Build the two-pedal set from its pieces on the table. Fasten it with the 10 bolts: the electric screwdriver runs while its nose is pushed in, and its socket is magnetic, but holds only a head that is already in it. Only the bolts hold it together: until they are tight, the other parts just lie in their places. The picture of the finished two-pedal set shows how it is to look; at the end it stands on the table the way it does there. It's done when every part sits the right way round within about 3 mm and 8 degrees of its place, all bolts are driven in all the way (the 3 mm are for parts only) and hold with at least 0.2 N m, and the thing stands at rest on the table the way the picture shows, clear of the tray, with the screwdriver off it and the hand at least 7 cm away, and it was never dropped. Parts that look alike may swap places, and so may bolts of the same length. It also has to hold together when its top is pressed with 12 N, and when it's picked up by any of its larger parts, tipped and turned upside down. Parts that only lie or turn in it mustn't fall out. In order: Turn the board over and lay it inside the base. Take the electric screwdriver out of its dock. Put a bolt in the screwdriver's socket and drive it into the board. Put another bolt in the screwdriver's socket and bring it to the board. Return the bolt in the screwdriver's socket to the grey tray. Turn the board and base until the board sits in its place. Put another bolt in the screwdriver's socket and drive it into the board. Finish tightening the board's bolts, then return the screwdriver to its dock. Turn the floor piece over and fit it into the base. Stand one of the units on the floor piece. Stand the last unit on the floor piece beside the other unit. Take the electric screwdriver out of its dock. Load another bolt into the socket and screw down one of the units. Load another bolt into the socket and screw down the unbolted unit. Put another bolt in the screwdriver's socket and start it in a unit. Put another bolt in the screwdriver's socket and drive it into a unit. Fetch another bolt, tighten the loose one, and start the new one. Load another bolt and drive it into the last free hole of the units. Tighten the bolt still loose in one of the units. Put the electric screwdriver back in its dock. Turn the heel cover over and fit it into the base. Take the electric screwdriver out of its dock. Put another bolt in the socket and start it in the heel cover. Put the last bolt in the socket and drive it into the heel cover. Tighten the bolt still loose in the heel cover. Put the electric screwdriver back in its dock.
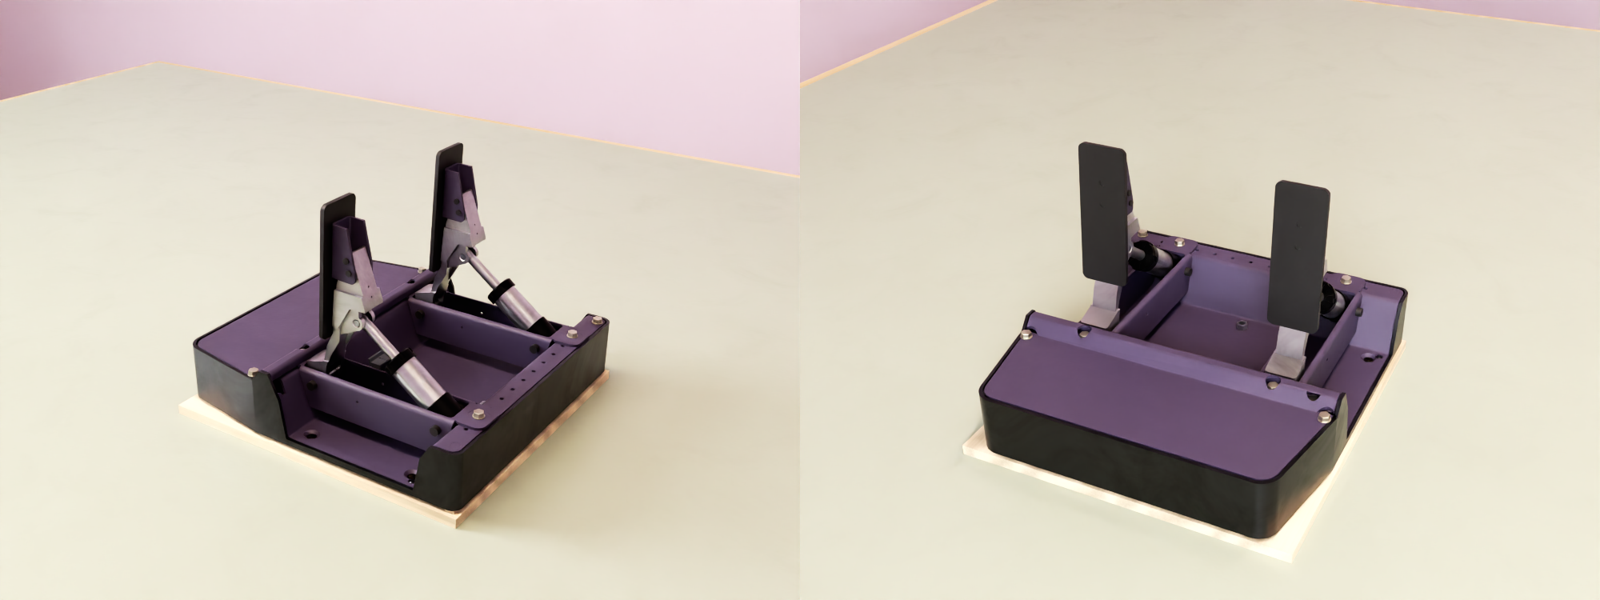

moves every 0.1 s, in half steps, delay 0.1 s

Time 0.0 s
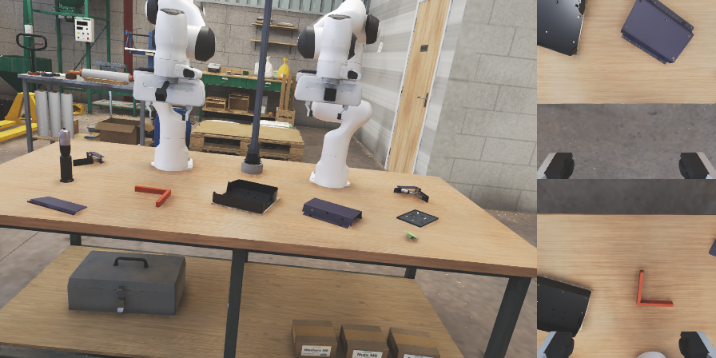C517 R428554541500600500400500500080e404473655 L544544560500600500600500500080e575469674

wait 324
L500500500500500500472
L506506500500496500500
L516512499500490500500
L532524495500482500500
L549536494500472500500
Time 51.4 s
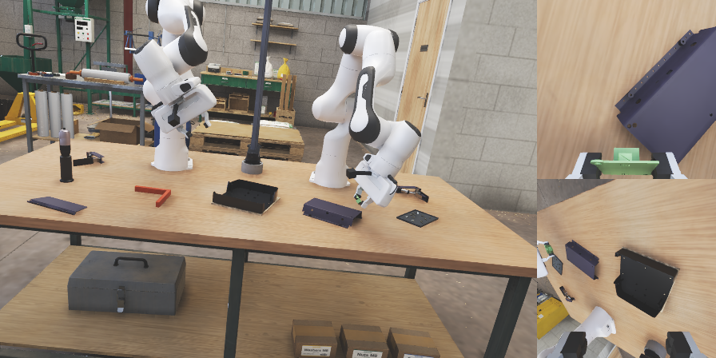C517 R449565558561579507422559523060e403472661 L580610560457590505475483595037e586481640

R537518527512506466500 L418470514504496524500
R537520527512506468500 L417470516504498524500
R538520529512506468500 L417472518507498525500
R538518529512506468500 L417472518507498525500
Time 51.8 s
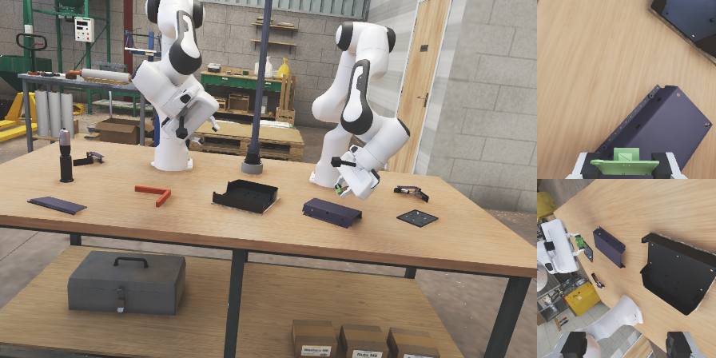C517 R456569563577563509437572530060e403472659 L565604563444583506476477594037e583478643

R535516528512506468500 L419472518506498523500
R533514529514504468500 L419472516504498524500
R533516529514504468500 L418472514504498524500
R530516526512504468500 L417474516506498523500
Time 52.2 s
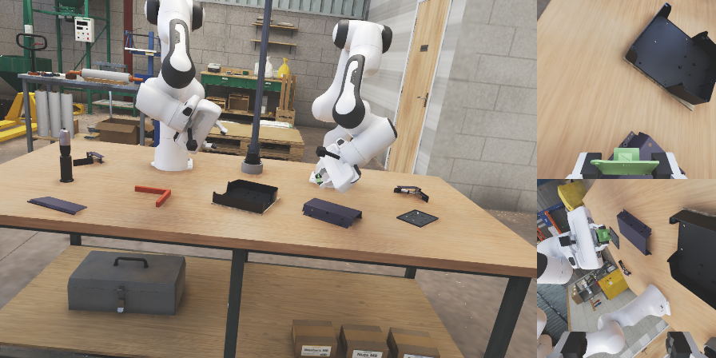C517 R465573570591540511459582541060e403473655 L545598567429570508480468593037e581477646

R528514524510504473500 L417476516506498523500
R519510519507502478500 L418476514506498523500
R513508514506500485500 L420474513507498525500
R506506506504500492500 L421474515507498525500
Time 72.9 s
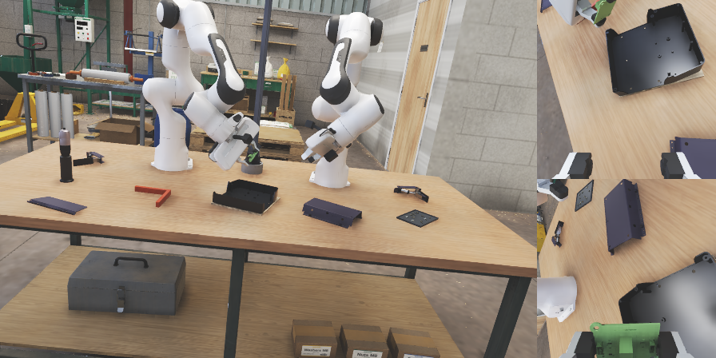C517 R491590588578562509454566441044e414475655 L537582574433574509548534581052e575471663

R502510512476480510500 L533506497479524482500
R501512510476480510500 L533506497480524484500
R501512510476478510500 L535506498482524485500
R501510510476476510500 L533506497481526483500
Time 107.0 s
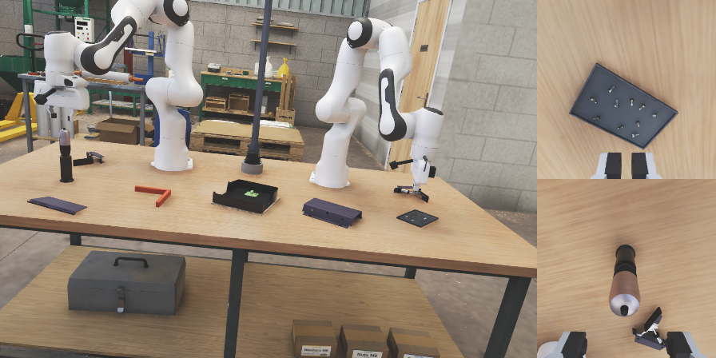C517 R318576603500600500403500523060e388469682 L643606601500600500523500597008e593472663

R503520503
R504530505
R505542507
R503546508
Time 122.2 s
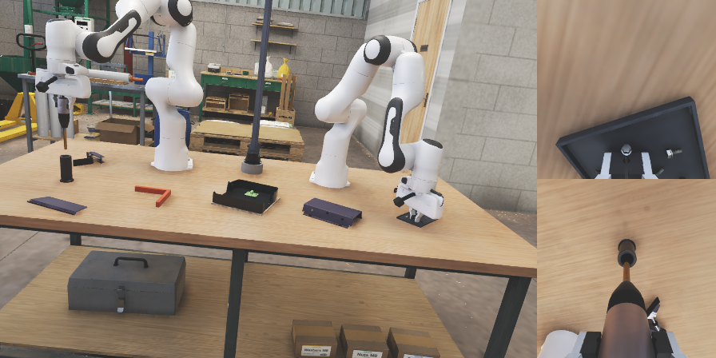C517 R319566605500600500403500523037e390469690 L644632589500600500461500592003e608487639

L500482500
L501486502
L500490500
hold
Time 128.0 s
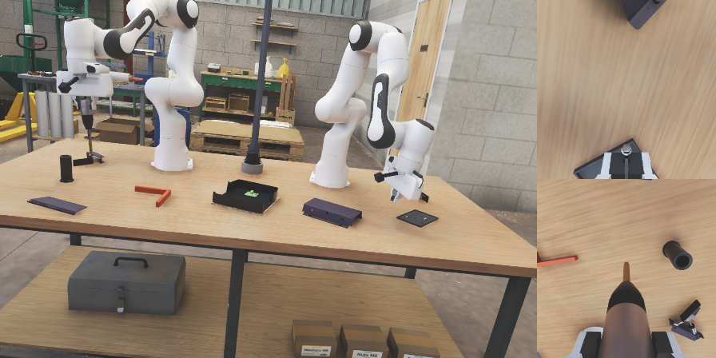C517 R343563598508600498403509523037e393470697 L621615588484599503475493597003e594476653

R585490481497500491500 L409464495501516521500
R589490482499500490500 L409464495501516521500
R589488482499500490500 L408464496499516522500
R588488484499498490500 L408466496499518522500
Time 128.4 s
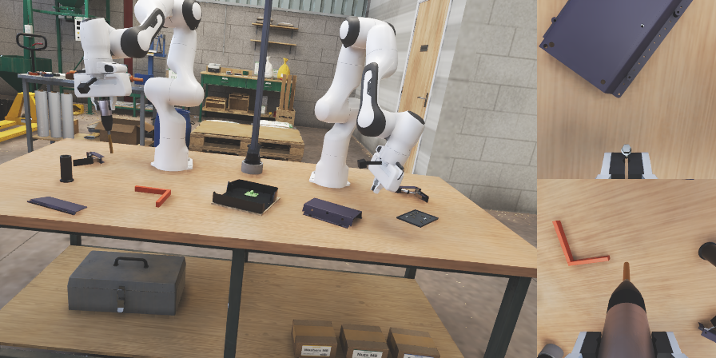C517 R361562593514599496404515523037e394471701 L601608587471596506489490599003e587472659

R586488487496498489500 L408464498499518522500
R586490487496500489500 L408464498497516522500
R586490487497500491500 L406462497497514522500
R590492490499498490500 L406466497497514522500
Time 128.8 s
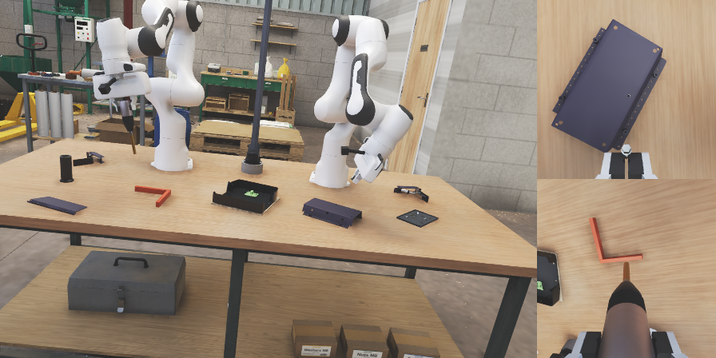C517 R382559590522597494405523523037e394472704 L579599586457590510505491599003e581471664

R590492490499500490500 L409466494495516523500
R590492490497500491500 L413468494495516523500
R590490490497500491500 L420468496496514520500
R588490493498500488500 L431472496496510518500
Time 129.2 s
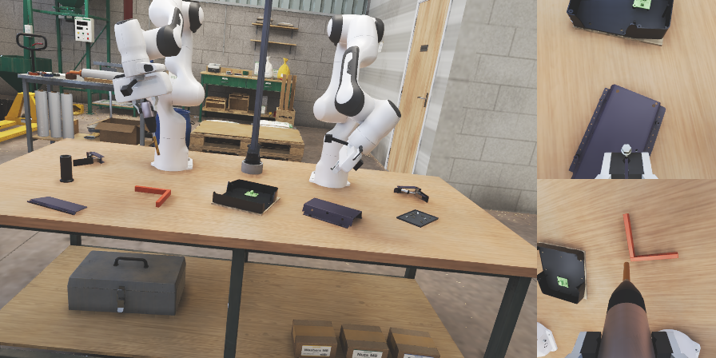C517 R401558588528596493407529522037e394472705 L560592585445583513517496598003e577470667

R589490494498500488500 L451482494496506514500
R591490494497500491500 L469490496499504509500
R590492492497500491500 L485496499
R590492490497498491500
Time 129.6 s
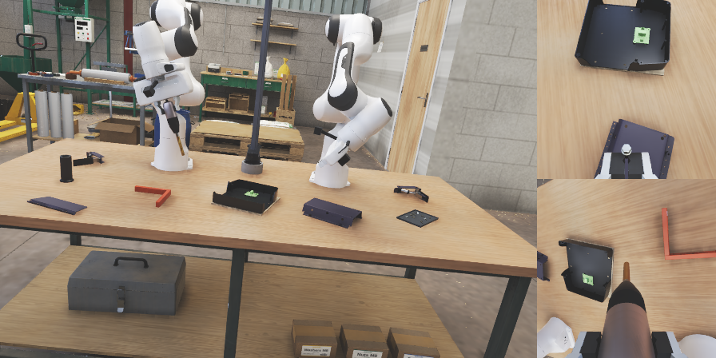C517 R421557587535593492409536522037e393472704 L549588584438577515523500597003e575470667

R588492493497498491500
R589492494499500490500
R590490496496500489500
R590490498496500489500
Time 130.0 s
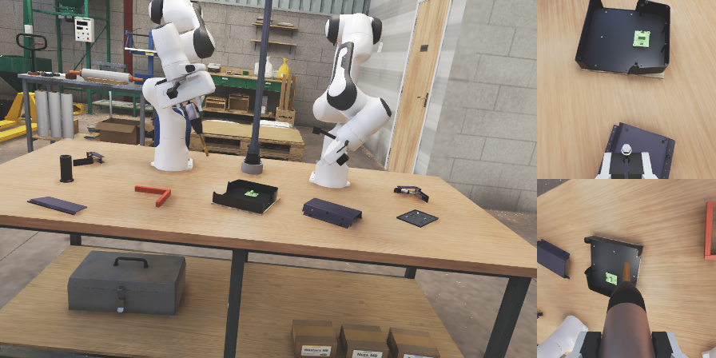C517 R438556586540591491411541521037e394471700 L548588584438577515523500597003e575470667

R589488501496500489500
R590488503499500490500
R588488503497500491500
R588490503497500491500
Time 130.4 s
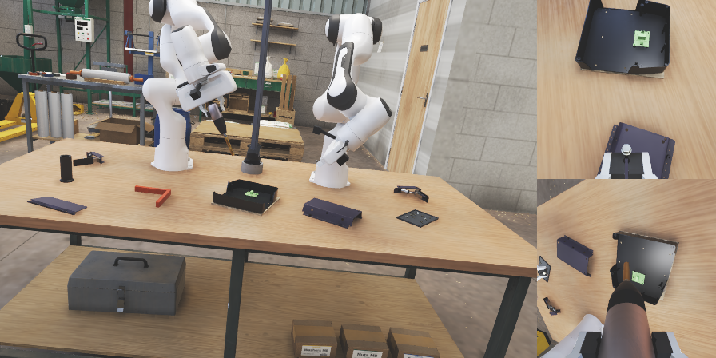C517 R459554586547587489415549520037e395470696 L548588584438577515523500597003e575470667

R588490503496500489500
R588494503498500488500
R591494505499500490500
R592494504497500491500
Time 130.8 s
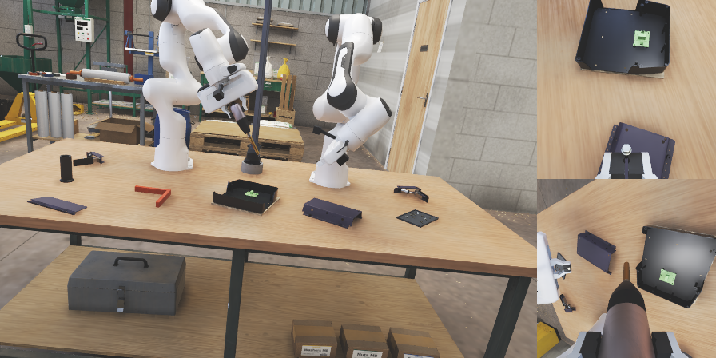C517 R476552587553584487418554519037e399469690 L548588584438577515523500597003e575470667

R591494506497500491500
R588496510496500489500
R586496510496500489500
R586496510497500491500
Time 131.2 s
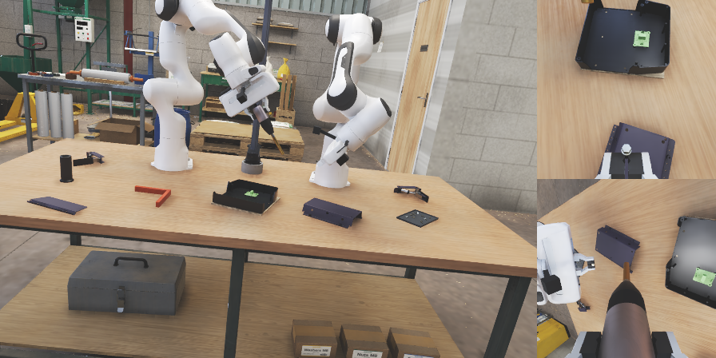C517 R497551589559580486422560519037e404469682 L548588584438577515523500597003e575470667

R580500510497500492500
R568502508497500492500
R548502504
R530500502499500496500
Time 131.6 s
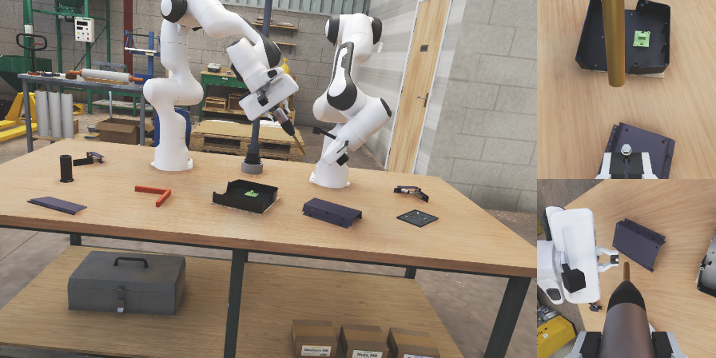C517 R514552592563576485426565518037e411470676 L548588584438577515523500597003e575470667

R513498500
hold
hold
hold
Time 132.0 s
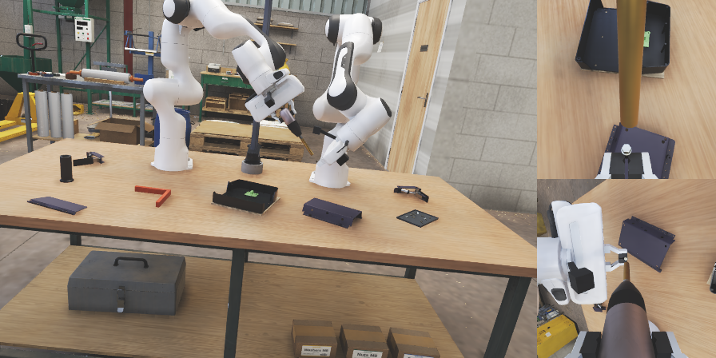C517 R518552592564575485427566517037e413470674 L548588584438577515523500597003e575470667

hold
R500498500
hold
L500500500500502500497
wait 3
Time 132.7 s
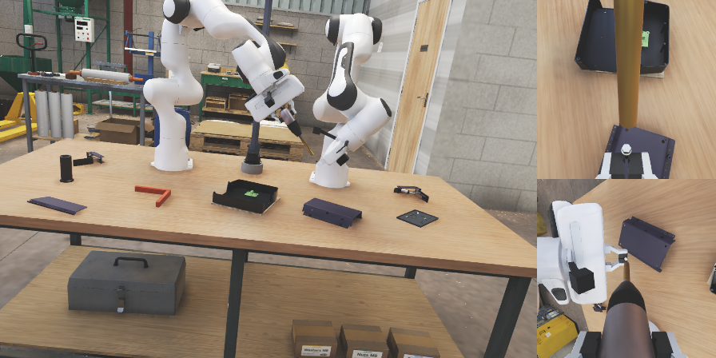C517 R518552592564575485427566517037e413470674 L548588584438577515524500597002e576470667

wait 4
R500498500499500498500
hold
hold
hold
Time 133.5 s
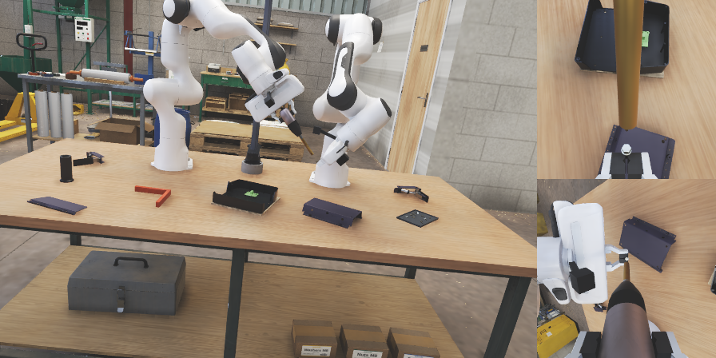C517 R518552592564575485427566517037e413470674 L548588584438577515524500597002e576470667

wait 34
R500500500
R504504499
R508508499
R510510499
R509510497
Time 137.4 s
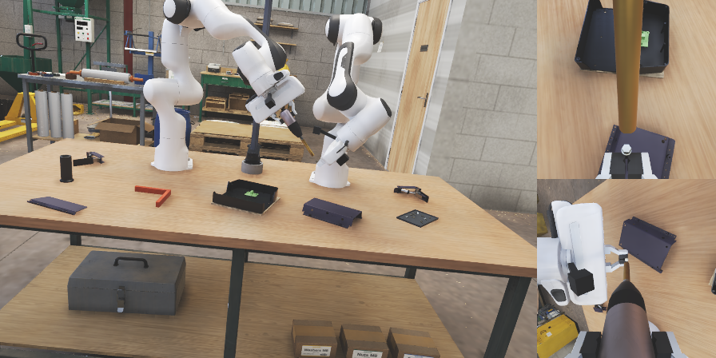C517 R519553592564575485427566517037e413471673 L548588584438577515524500597002e576470667

R508508497
R506508498
R504504499 L500498500
R502502499
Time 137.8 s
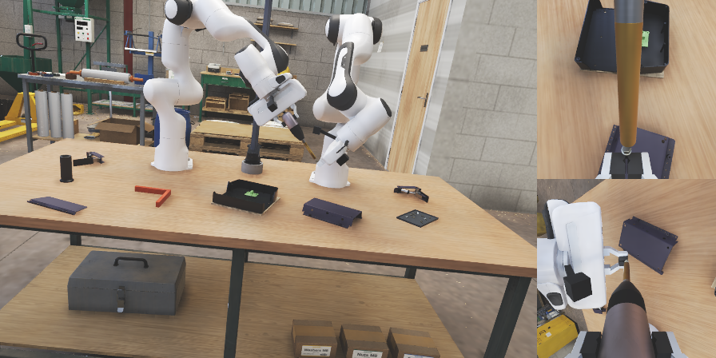C517 R521555591564575485427566517037e415471671 L548588584438577515524500597002e576470667

hold
R500498500
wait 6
R502498499
R501500497
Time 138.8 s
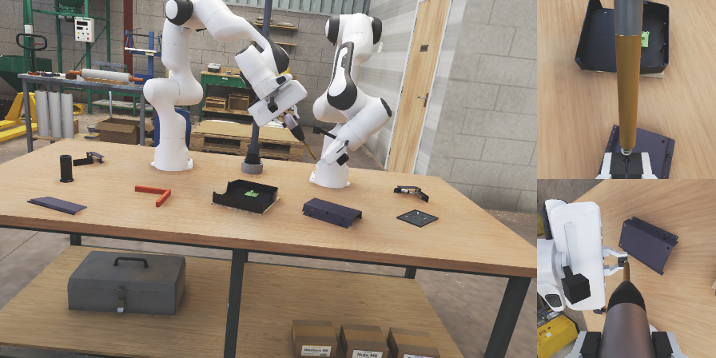C517 R521556591564575485427566517037e416471670 L548588584438577515524500597002e576470667

R502500499
R502500499
R504500499
R504502499
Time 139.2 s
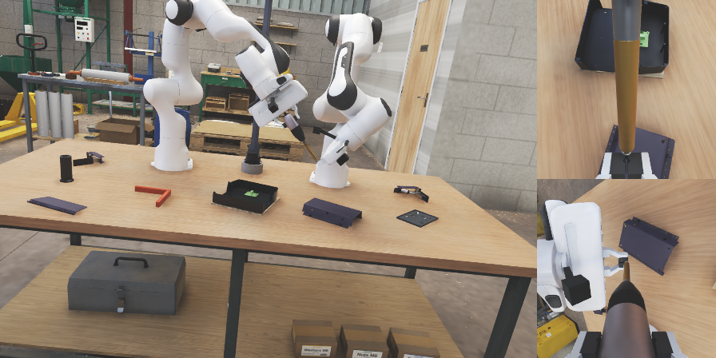C517 R522556591564575485427566517037e416471670 L548588584438577515524500597002e576470667

hold
R502502499
R504504499
R506506498
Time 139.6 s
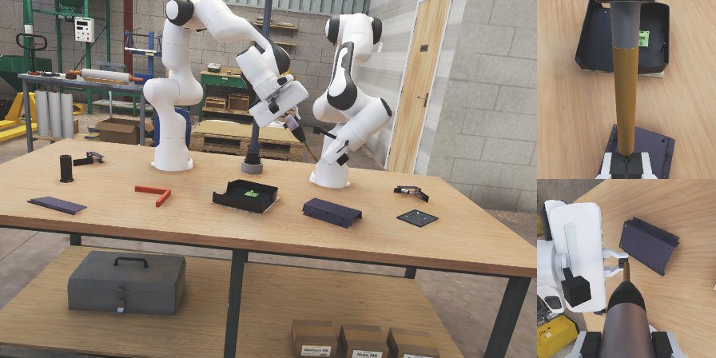C517 R522556591564575485427566517037e416472669 L549588584438577515524500597002e576470667

R508508499 L498498501
R508508499
R506508500
R504508501
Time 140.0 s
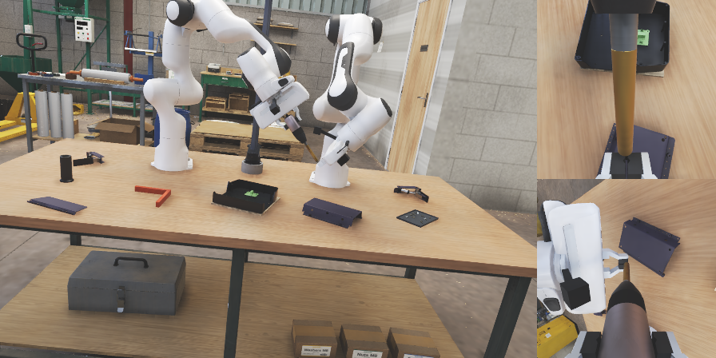C517 R523557590564575485427566517037e417472668 L549588584438577515523500597002e576470667

R504506501
R504506501
hold
R504506501
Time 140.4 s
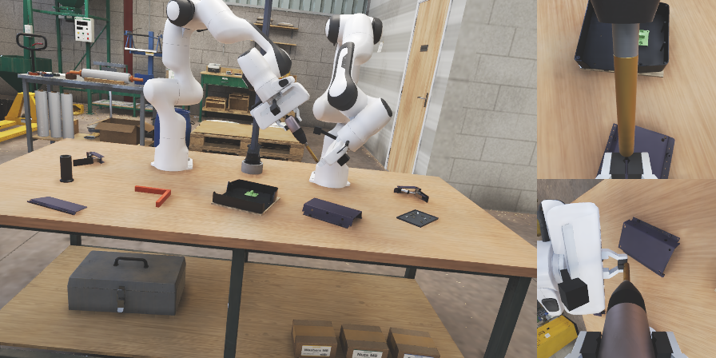C517 R523558590564575484427566517037e417472668 L549588584438577515523500597002e576470667

hold
hold
R503502501
R501498502
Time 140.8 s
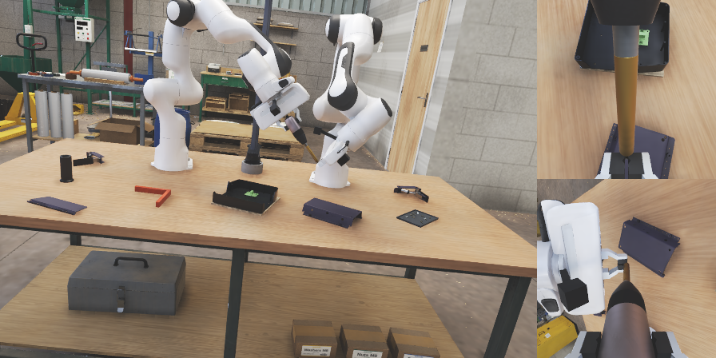C517 R523558590564575484427566517037e418472668 L549588584438577515523500597003e576470667

R500498500
R500500500
R500500500
hold
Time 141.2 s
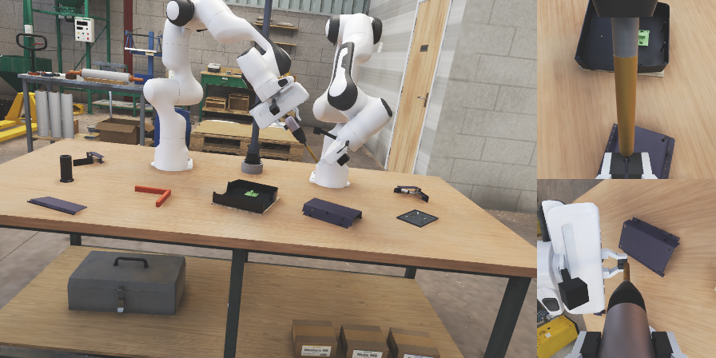C517 R523557590564575485427566517037e417472668 L549588584438577515523500597002e576470667

hold
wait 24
L496500501500500500514
L496500501500500500509
hold
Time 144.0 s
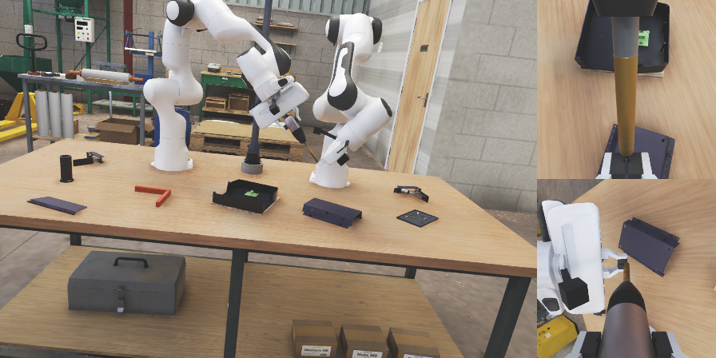C517 R523557590564575485427566517037e417472668 L549588584438577515523500597002e576470667

L498498501
hold
hold
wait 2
L501502497
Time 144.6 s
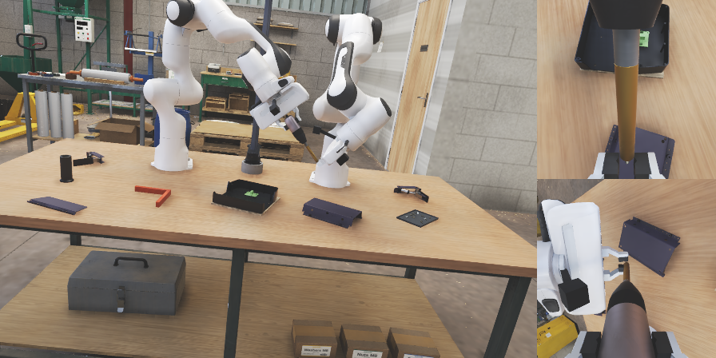C517 R523558590564575485427566517037e417472668 L548588584438577515524500597011e575470667

R497498499 L506506498
R496496501 L510510499
R494492500 L516514497500498500500
R490490501 L527516497501496497503
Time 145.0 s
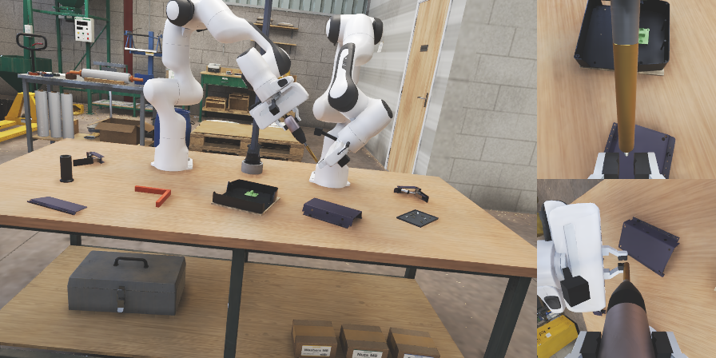C517 R523558590564575485427566517037e417472668 L549589584438577515524500597011e576470666

R485492505501500504500 L546520503506490492503
R476500510504500511500 L564522507509484489503
R465518514505500521500 L580524512511478483495
R455538518507498532500 L590526515514474480500
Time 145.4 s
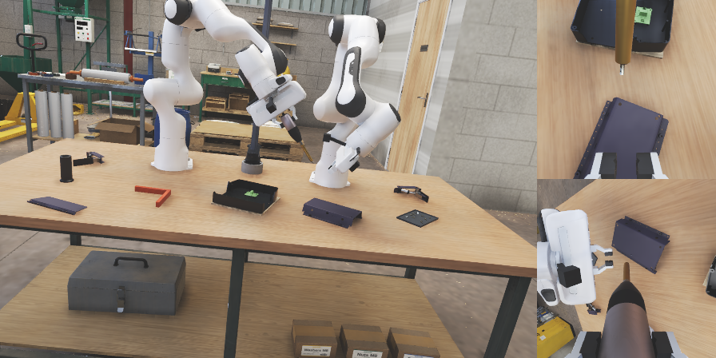C517 R518557592559579486423561518037e415471671 L561594585441580513514494599015e578471664

R447556525510498541500 L596526513516472478500
R438568528513500549500 L598528515514472478500
R437574531513500550500 L600528514511470477500
R442572529513500549500 L603530515511468477500
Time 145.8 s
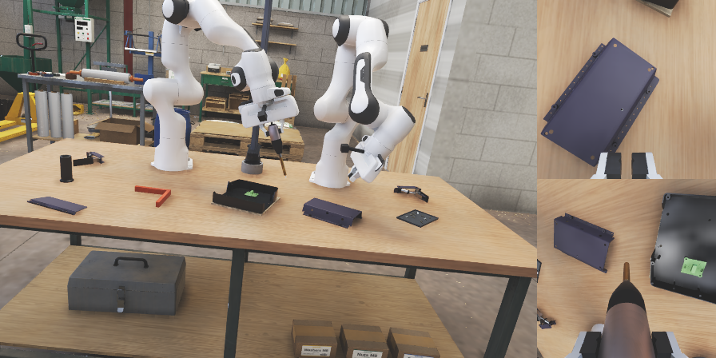C517 R506570597531595493408531522037e413471672 L581599588451587511492483598008e581471664

R453566523510500541500 L603530517511470477500
R465556516509498531500 L601530518511470477500
R478540510507498519500 L599530516509468478500
R489522504503500509500 L600532514507466478500
